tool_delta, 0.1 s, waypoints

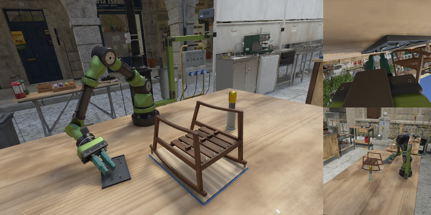R -223 385 470, 68 50 -54, 62 1 79, 19. Camera 416, -3 35 94, 100 9 0

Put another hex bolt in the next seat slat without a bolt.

R506500503501500501495
